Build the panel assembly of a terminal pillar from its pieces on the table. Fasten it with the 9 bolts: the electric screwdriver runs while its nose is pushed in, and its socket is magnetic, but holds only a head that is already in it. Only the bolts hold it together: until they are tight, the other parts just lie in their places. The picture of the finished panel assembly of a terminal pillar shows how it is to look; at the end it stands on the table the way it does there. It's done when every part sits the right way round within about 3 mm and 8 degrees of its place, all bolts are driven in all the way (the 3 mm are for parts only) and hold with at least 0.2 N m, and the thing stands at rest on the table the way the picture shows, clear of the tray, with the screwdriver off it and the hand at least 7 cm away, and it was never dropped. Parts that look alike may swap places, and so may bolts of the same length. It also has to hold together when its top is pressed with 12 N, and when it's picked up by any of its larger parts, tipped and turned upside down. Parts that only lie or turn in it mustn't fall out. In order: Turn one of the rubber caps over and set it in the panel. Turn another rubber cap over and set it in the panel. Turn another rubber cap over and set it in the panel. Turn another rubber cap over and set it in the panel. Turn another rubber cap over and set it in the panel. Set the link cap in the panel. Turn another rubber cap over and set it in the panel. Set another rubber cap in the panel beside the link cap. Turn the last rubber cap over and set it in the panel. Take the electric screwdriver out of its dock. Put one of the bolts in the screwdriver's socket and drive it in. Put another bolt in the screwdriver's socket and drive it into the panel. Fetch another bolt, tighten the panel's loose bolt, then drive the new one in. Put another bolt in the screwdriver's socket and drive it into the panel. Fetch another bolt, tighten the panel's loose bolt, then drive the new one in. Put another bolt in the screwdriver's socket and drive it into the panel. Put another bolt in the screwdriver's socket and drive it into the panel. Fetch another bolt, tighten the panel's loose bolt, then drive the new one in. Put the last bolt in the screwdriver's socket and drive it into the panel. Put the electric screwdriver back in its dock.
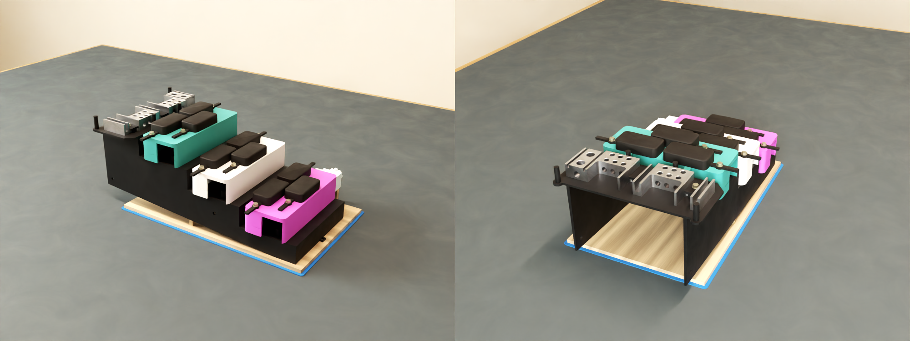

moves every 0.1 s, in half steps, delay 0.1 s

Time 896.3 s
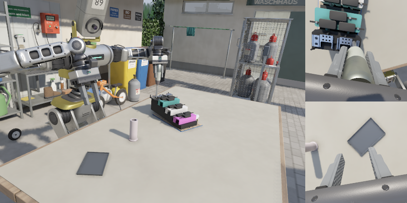C519 R447574444529594484450500413045e365541431 L513572572509598485415500448034e497544647

hold
hold
hold
hold
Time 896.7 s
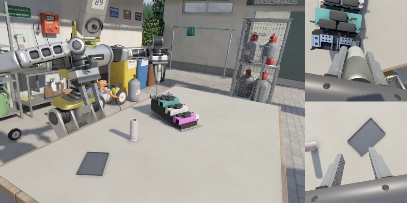C519 R447574444529594484450500413045e365541431 L513572572509598485415500448034e497544647

hold
hold
hold
hold
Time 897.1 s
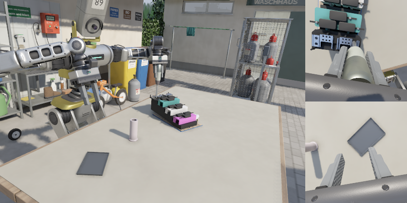C519 R447574444529594484450500413045e365541431 L513572572509598485415500448034e497544647

hold
hold
hold
hold
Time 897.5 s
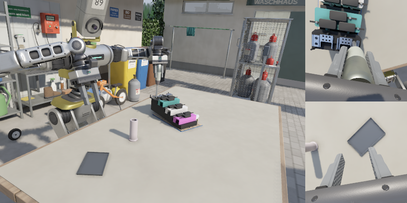C519 R447574444529594484450500413045e365541431 L513572572509598485415500448034e497544647

hold
hold
hold
hold
